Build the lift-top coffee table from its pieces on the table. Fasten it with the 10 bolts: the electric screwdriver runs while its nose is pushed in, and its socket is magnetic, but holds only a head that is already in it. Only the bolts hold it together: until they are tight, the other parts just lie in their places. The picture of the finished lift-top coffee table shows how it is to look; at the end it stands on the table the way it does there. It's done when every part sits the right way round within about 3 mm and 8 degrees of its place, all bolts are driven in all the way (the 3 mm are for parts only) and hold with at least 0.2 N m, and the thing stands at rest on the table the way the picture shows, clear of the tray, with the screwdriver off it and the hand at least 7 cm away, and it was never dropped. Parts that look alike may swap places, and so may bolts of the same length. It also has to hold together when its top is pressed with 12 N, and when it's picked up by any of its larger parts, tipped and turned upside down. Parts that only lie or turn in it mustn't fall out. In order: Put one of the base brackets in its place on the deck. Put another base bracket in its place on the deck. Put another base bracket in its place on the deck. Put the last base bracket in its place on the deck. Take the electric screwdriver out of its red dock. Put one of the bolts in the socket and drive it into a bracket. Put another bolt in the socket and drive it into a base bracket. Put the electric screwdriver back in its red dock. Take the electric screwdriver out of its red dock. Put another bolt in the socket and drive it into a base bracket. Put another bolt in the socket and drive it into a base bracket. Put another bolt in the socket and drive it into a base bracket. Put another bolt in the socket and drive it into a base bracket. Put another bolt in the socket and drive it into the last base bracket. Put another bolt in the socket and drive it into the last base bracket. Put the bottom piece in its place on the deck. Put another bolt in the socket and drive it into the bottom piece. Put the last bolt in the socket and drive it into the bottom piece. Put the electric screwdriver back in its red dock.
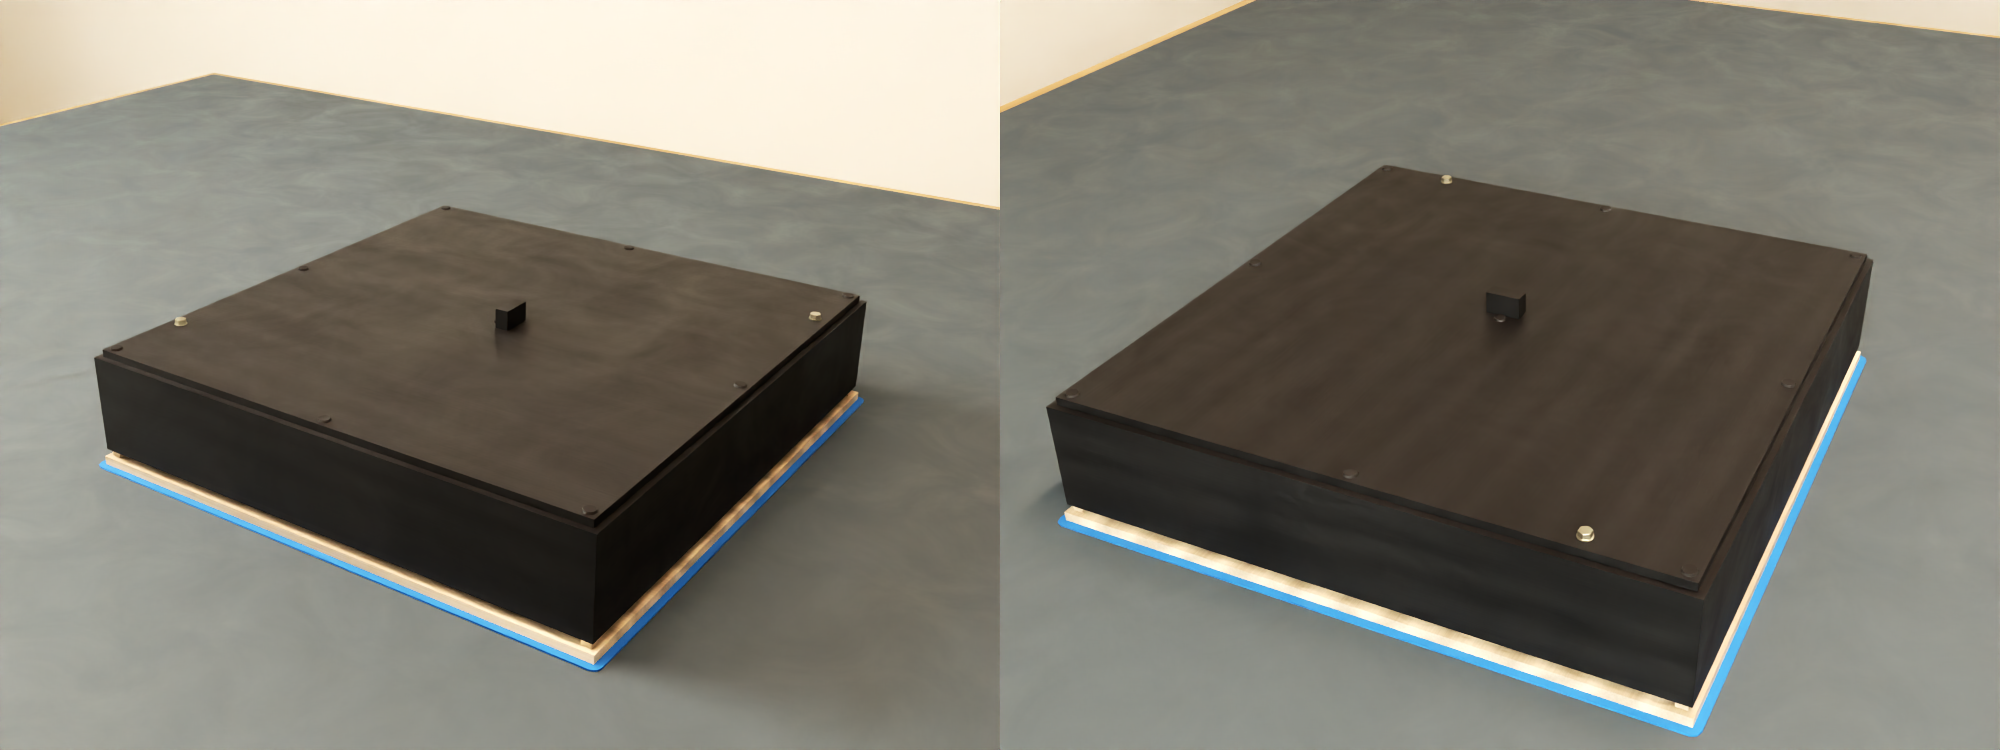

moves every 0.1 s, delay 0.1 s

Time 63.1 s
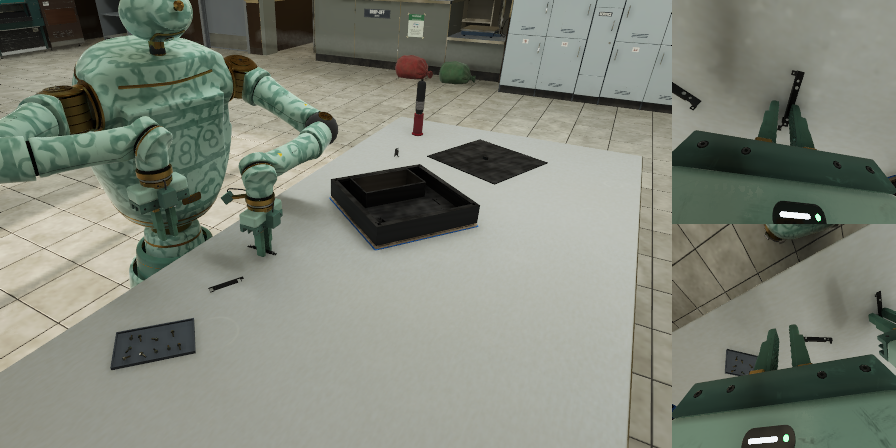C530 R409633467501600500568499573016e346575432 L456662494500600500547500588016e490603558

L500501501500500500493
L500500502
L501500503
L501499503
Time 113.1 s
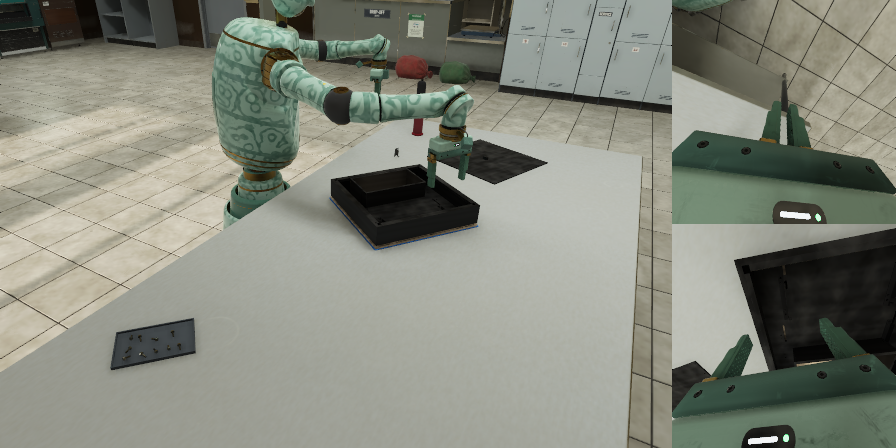C530 R577637548501600500411501453095e503584548 L546637766501600500531500595010e481592798

R490500552501489501500
R491500552501488500500
R490500551500488500500
R490499550500489501500
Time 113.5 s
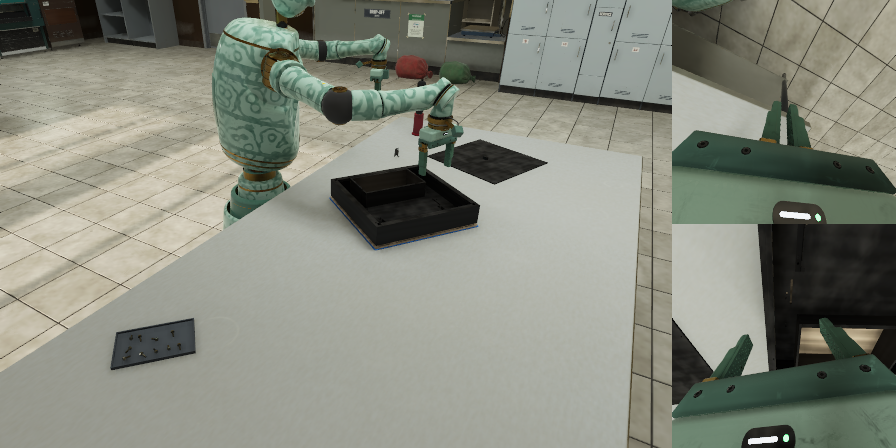C530 R573637570501600500421501439094e503584548 L546637766501600500531500595010e481592798

R491499551501489501500
R491499551501488501500
R490499551500488500500
R490499551500488500500
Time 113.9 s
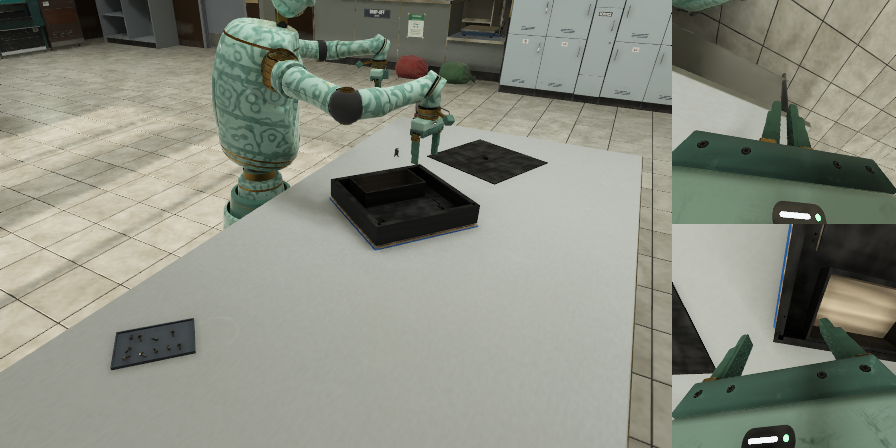C530 R568637593500600500433500426094e508585552 L546637766501600500531500595010e481592798

R490500551501488501500
R491500550501489501500
R491500550500489500500
R490499550500489500500
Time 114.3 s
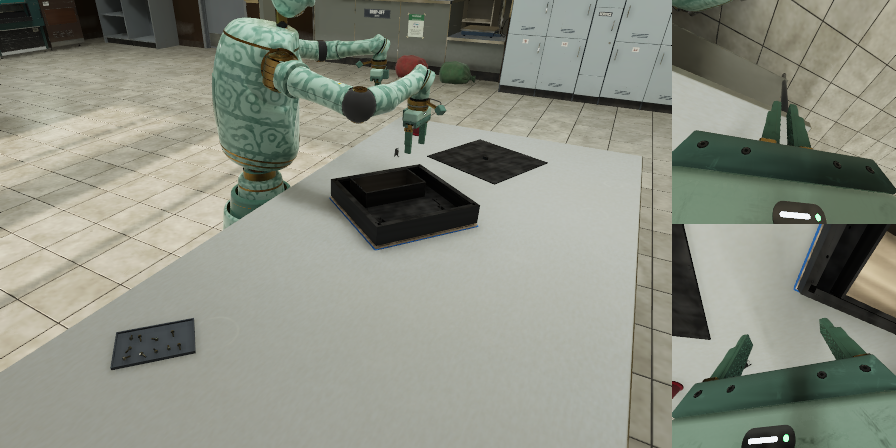C530 R564637615499600500447500415094e517586560 L546637766501600500531500595010e481592798

R490499551500488500500
R490499551501488500500
R489499550501489500500
R489501549500489500500
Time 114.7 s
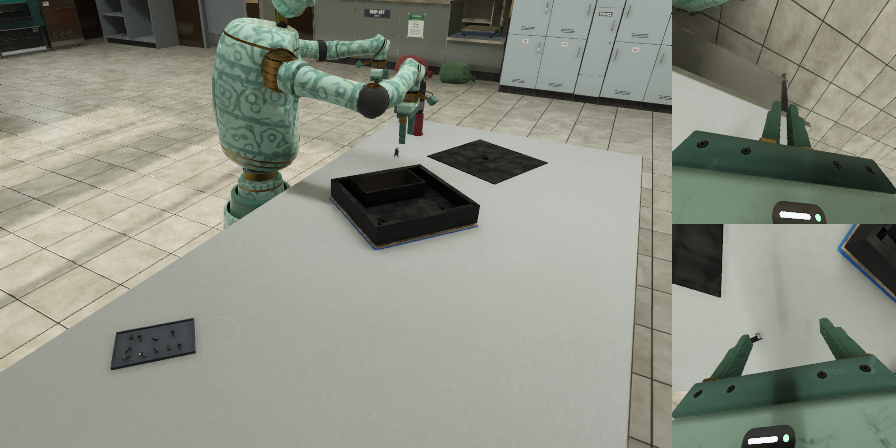C530 R560637638499600500463499407094e526587574 L546637766501600500531500595010e481592798

R491505547500489500500
R492510541501491500504
R493515533501493500500
R495516523501495500500
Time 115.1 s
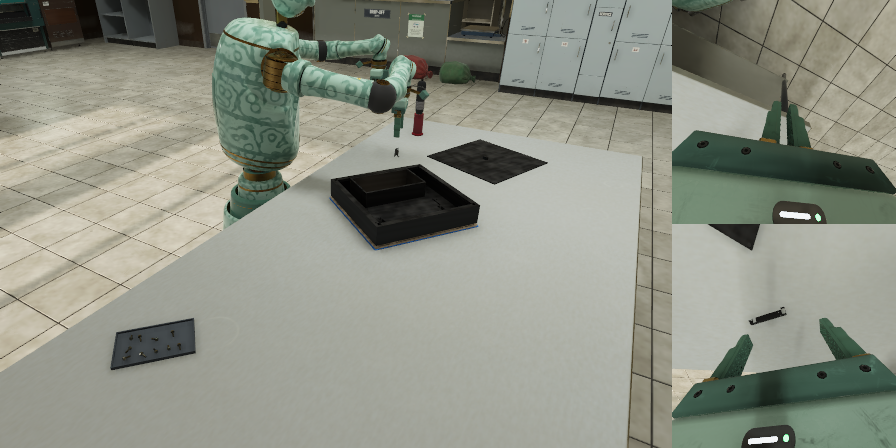C530 R556639659499600499479499402098e533589590 L546637766501600500531500595010e481592798

R497514515500496500500
R498509507
hold
R500500500501500499500
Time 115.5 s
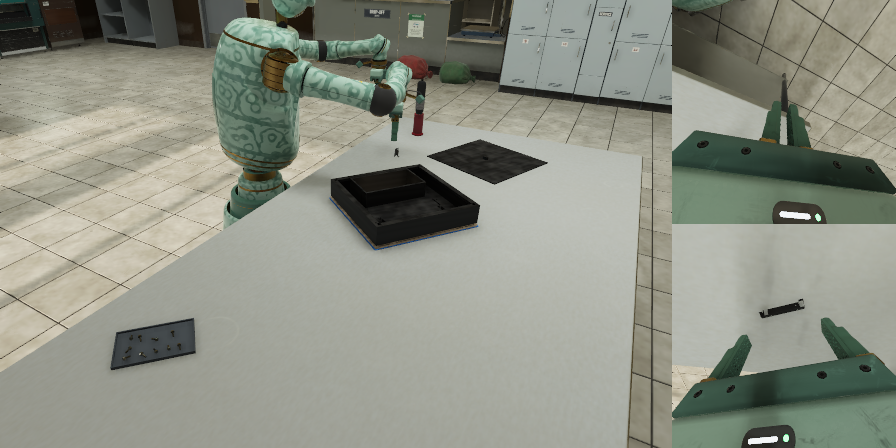C530 R554645666499600499484499401098e534593597 L546637766501600500531500595010e481592798

hold
hold
hold
hold
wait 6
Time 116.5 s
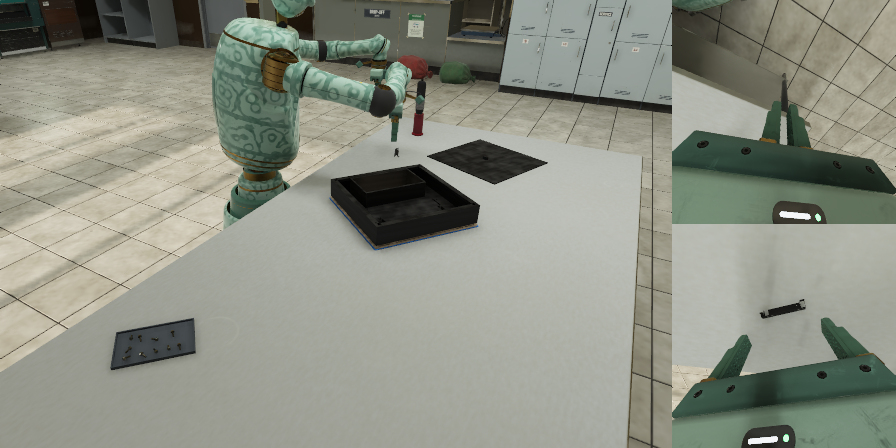C530 R554646666500600500484500401098e533594596 L546637766501600500531500595010e481592798

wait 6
R500502500501500504503
R502507500502500512500
R504513499503500521494
R506518499504500529500
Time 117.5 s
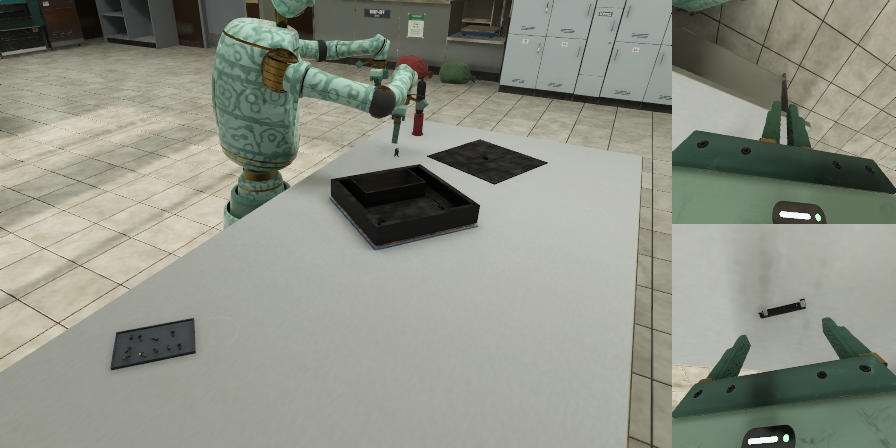C530 R555648666487599501484499401101e533595597 L546637766501600500531500595010e481592798

R506519499505500529500
R502519499504500521500
R498518499502500511500
R495515500501500504500
